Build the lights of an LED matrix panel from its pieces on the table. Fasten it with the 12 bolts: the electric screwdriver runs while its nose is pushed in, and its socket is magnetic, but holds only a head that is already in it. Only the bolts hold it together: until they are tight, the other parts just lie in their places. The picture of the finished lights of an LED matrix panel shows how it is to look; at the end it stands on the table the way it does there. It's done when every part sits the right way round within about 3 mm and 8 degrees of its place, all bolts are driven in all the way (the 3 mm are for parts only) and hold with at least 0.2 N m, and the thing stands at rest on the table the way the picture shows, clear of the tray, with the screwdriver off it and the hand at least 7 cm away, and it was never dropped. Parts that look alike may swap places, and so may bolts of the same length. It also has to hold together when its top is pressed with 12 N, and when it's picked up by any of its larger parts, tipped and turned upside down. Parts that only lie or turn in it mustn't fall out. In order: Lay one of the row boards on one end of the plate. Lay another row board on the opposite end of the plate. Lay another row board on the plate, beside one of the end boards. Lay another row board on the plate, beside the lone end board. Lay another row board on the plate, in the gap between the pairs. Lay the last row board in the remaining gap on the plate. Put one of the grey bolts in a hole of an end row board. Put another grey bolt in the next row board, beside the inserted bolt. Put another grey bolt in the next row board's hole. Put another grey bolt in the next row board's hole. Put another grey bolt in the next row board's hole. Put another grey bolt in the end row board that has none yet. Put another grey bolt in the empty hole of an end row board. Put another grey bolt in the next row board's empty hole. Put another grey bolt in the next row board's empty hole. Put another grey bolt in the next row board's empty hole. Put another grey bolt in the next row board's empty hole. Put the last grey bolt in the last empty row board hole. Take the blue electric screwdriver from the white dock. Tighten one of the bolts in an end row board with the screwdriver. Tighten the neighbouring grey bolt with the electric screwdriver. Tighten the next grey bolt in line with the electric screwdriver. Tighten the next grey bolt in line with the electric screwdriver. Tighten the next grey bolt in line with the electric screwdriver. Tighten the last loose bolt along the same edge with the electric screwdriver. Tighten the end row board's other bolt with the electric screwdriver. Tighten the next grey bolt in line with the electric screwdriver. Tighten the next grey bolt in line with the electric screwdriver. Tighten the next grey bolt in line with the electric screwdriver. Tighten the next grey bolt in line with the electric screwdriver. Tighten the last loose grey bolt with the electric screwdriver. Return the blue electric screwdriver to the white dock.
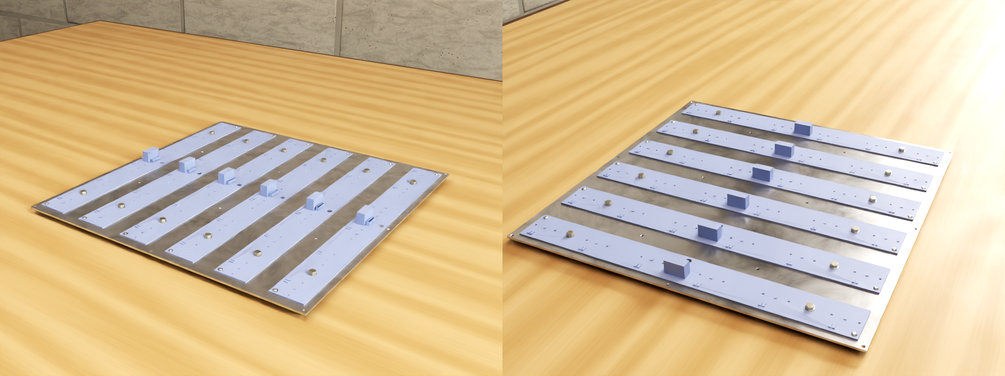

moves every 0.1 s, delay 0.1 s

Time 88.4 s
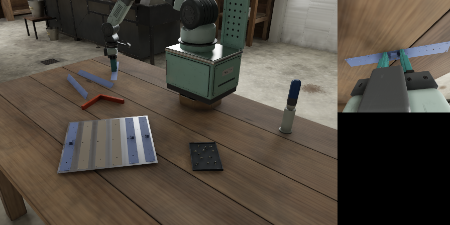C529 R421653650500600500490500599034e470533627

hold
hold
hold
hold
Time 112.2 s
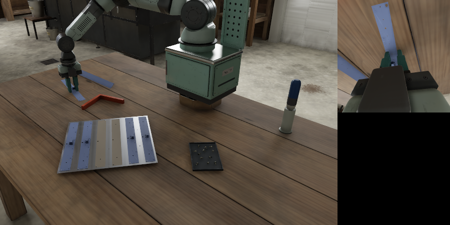C529 R384652577500600500416500446022e445544597

hold
hold
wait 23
R500496500
R500489501
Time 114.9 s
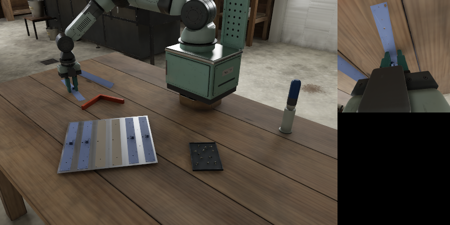C529 R383651576500600500416500446022e445543597

R499484501500505500512
R499483502500511500500
R500486503500516500500
R500491504500518500500
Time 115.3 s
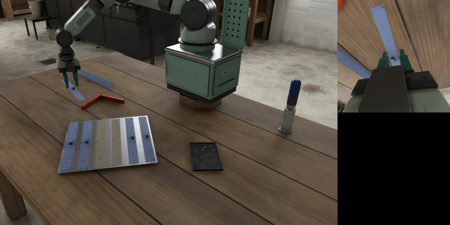C529 R383645577500600500410500456034e446539597

R499497504500519500500
R498499504500520500500
R498499503500519500500
R499500503500519500500
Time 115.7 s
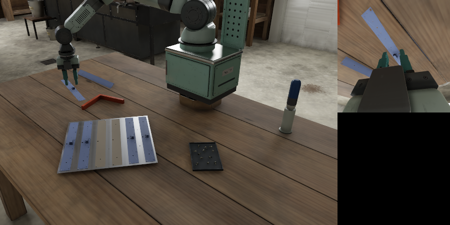C529 R383644579500600500401500484034e446537596

R499500504500519500500
R500500504500519500500e500500501
R500500503500519500500
R500501504500519500500
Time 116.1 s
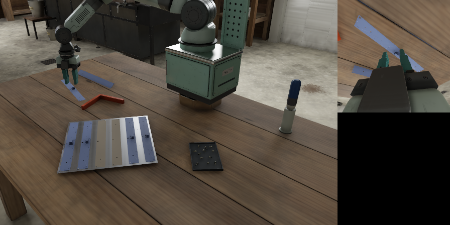C529 R382644580500600500401500513034e446536595

R499500504500519500500
R499500504500519500500
R499499503500519500500
R499500504500519500500
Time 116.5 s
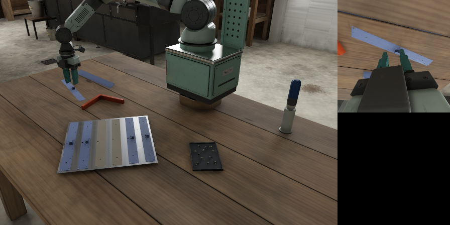C529 R382644582500600500410500544034e446535593

R499500504500519500500
R499500504500519500500
R499499503500519500500
R499500503500518500500
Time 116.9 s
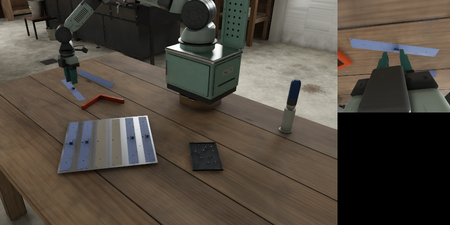C529 R382644584500600500424500566034e445535592

R499500503500517500500
R499500503500514500500
R499500502500510500500
R499501502500507500500
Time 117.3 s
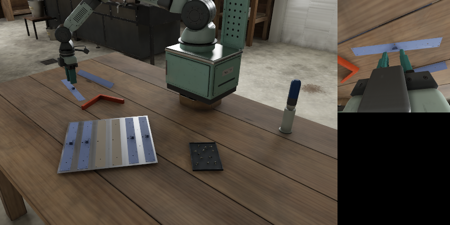C529 R381644585500600500443500582034e445534590

hold
R500500500500501500500
hold
hold
hold
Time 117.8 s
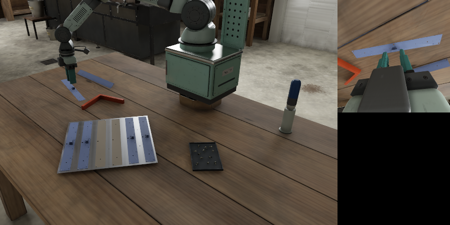C529 R381644585500600500446500584034e445534590

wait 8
R501505501
R501511502
R501515502
R501516501
R501514501
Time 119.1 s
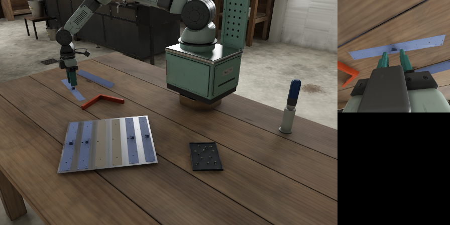C529 R381648586500600500446500584034e444537590

R500511501
R499506501
R500503500
hold
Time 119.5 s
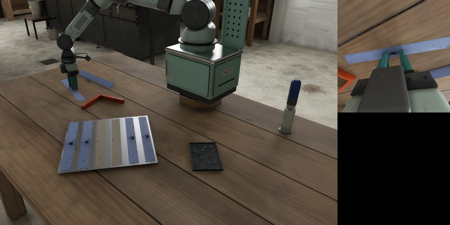C529 R381653586500600500446500584034e443541590

R500500500500500500466
hold
hold
hold
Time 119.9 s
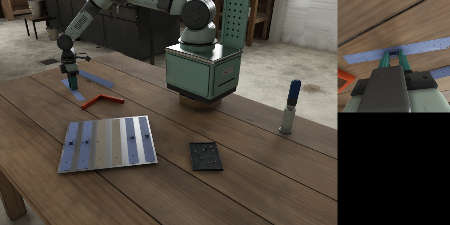C529 R381653586500600500446500584017e443541590

hold
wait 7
R500498500
R500492500
R502483497
